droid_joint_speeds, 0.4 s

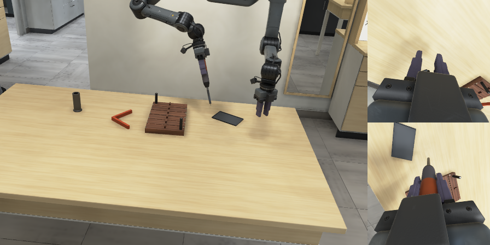R joints 45 38 -85 122 -50 -48 41, 325 -20 259, 26 38 -89, 93 16 34, 34. L joints 3 0 13 90 -11 -93 43, 443 320 159, 0 0 -100, 71 -71 0, 30. Torso joints 635. Base. Camera 1960 490 893, -82 -30 -48, -38 93 6

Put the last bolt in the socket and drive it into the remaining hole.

[0.42, -0.15, -0.40, -0.02, -0.90, 0.31, -0.13, 1.00, -0.01, 0.00, 0.00, -0.01, 0.00, 0.02, 0.00, 0.68, 0.008, 0.000, 0.000, 0.000]
